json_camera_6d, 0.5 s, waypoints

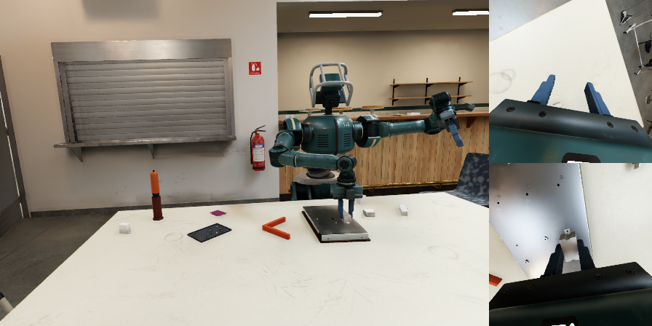R 399 205 1117, 4 98 19, 100 -4 0, 26. L 875 -88 1158, 7 91 -42, -68 -26 -69, 57. Base. Camera 467, -4 -98 -18
{"right": {"position": [0.399, 0.205, 1.117], "rotation": [-0.006, -0.185, 0.983, 0.999, -0.045, -0.002], "gripper": 0.026}, "left": {"position": [0.875, -0.088, 1.158], "rotation": [0.733, -0.330, -0.595, -0.676, -0.265, -0.688], "gripper": 0.057}, "base": [0.000, 0.000, 0.000]}

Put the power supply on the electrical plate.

{"right": {"position": [0.398, 0.208, 1.115], "rotation": [0.003, -0.185, 0.983, 0.999, -0.043, -0.011], "gripper": 0.042}, "left": {"position": [0.875, -0.088, 1.157], "rotation": [0.734, -0.328, -0.595, -0.676, -0.264, -0.688], "gripper": 0.057}, "base": [0.000, 0.000, 0.000]}
